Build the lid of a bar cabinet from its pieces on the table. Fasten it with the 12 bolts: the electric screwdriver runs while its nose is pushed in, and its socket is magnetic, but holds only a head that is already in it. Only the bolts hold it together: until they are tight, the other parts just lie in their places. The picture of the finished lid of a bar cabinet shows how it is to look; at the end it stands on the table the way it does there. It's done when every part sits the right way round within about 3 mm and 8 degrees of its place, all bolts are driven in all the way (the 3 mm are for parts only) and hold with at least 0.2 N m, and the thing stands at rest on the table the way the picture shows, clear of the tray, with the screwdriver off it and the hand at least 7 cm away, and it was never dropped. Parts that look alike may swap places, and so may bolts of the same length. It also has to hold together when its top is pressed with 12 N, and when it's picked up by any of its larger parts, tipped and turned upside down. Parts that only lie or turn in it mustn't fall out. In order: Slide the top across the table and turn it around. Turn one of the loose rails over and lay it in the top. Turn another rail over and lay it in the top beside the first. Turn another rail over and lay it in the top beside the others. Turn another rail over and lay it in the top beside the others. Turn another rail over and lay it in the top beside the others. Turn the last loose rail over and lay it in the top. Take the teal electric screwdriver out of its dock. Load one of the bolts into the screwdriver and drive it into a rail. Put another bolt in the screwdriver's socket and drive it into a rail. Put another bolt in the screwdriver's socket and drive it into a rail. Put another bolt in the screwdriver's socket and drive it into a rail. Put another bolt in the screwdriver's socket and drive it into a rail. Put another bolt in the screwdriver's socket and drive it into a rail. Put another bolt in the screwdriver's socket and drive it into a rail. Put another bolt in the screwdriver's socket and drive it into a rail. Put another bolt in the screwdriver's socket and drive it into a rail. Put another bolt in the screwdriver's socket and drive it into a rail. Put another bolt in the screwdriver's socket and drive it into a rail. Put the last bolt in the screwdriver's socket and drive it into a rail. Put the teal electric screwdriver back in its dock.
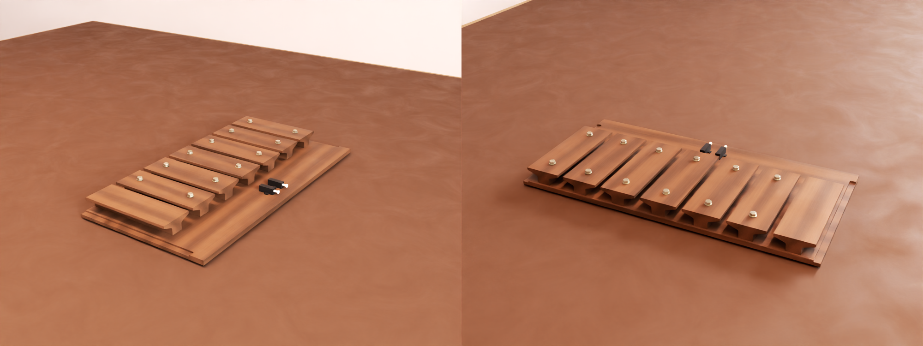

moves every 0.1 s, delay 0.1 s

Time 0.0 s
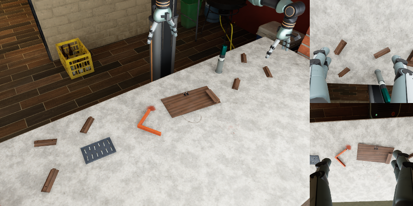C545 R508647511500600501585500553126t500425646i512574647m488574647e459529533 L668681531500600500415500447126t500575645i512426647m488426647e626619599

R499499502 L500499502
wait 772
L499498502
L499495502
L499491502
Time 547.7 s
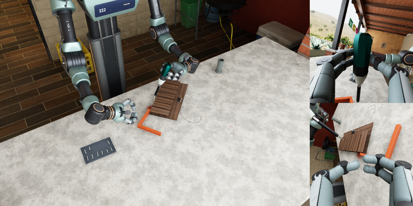C545 R472714444562560551509559420006t500488629i512511630m488511631e402664485 L515676481438470428429481568027t500523645i512479647m488479646e507678588

R466507464465482508500 L522511551503490490500
R466507467466480509500 L522510551503490490500
R466506468468477511500 L521509550503490490500
R466507468469476513500 L519509550504491490500m500521492
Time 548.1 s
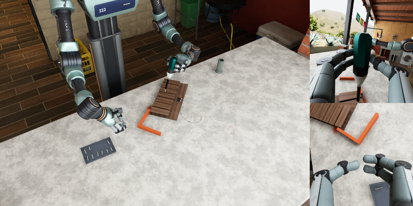C545 R457718429541586530529519406006t500488629i512511630m488511631e399663483 L524681501446483418418489556027t500523645i512479647m488479646e512675614

R466507467471475515500 L518510549504492490500
R463509467473474516500 L517512548503493491500
R463508466477475517500 L514515541502494494500
R463508466481477517500 L511516533501496496500
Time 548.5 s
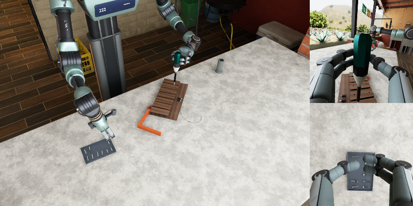C545 R444721416518598508557496418006t500488629i512511630m488511631e399663483 L531685518452493412412497548027t500523645i512479647m488479646e519666632

R468512471486482514500 L506515519
R474518478490488510500 L502511507500500499500
R485518488495494506500 L499506500
R494514495
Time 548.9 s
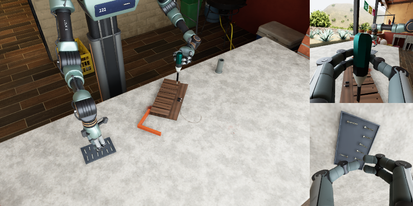C545 R431728404499600492575495434006t500488629i512511630m488511631e399662482 L534692525454495411411499546027t500523645i512479647m488479646e520662637

R500507500
hold
hold
hold
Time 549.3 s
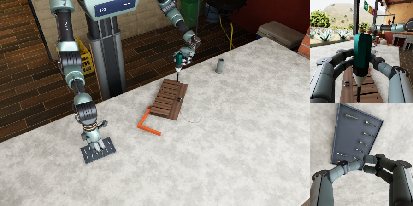C545 R431730404499600491575495434006t500488629i512511630m488511631e400662482 L534692525454495411411499546027t500523645i512479647m488479646e520662637

hold
hold
hold
hold
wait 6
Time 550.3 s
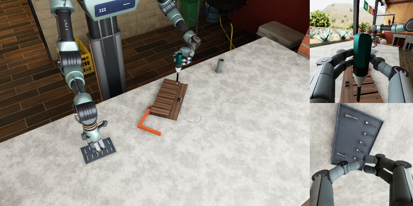C545 R431730404499600491575495434006t500488629i512511630m488511631e400662482 L534692525454495411411499546027t500523645i512479647m488479646e520662637

hold
hold
hold
hold
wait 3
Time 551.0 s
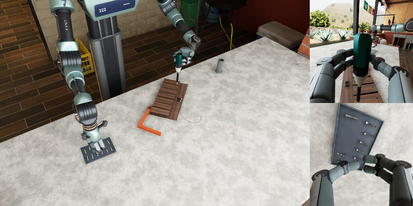C545 R431730404499600491575495434006t500488629i512511630m488511631e400662482 L534692525454495411411499546027t500523645i512479647m488479646e520662637

hold
hold
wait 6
L498499499
L497500498
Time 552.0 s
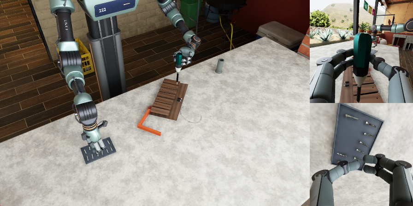C545 R431730404499600491575495434006t500488629i512511630m488511631e400662482 L533692524454495411411499546027t500523645i512479647m488479646e520662637

L496500497
L496500497
L495500496
L496501497
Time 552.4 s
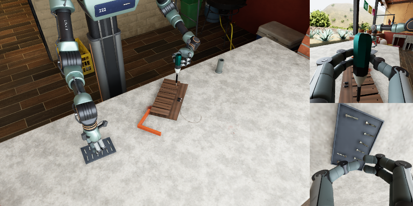C545 R431730404499600491575495434006t500488629i512511630m488511631e400662482 L532693523454495411411498546027t500523645i512479647m488479646e519664636

L496500497
L497501498
L498501499
L500503501
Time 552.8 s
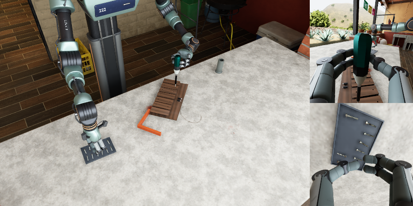C545 R431730404499600491575495434006t500488629i512511630m488511631e400662482 L531694522454495411411499546027t500523645i512479647m488479646e517665634

L500503501
L499504501
L499505501
L499505501
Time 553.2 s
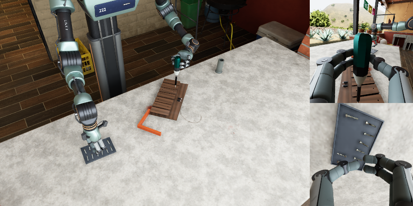C545 R431730404499600491575495434006t500488629i512511630m488511631e400662482 L531696522454495411411498546027t500523645i512479647m488479646e517666633

L499504500
L499504500
L499504500
L499503501
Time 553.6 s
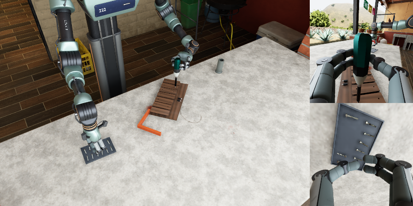C545 R431730404499600491575495434006t500488629i512511630m488511631e400662482 L531698521454495411411499546027t500523645i512479647m488479646e516667632

L499501501
L499498501
hold
hold
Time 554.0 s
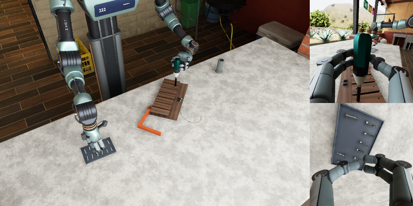C545 R431730404499600491575495434006t500488629i512511630m488511631e400662482 L531698522454495411411499546027t500523645i512479647m488479646e516667631

hold
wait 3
L500499501
L500501501
L500504500
